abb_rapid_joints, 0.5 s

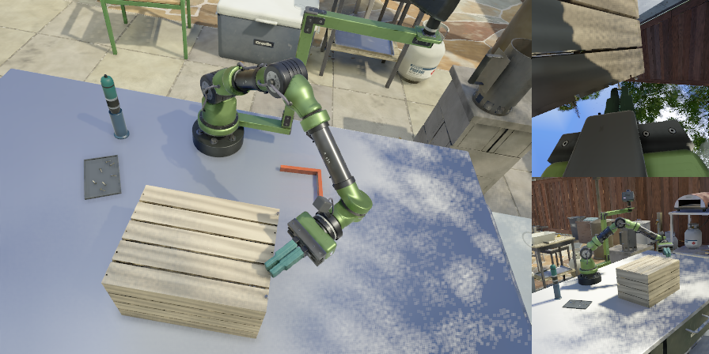R joints -46 48 -3 74 -108 99 -89, 525 221 214, 69 -69 -21, 71 71 0, 6. Camera 820 168 840, -64 1 -77, -13 98 12
MoveAbsJ [-46.3,48.3,-2.6,73.7,-108.1,98.7,-89.1], vmax, fine, tool0;
g_MoveTo 6.0;

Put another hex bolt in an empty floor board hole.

MoveAbsJ [-46.5,48.5,-2.6,73.9,-108.1,98.8,-88.8], vmax, fine, tool0;
g_MoveTo 0.0;
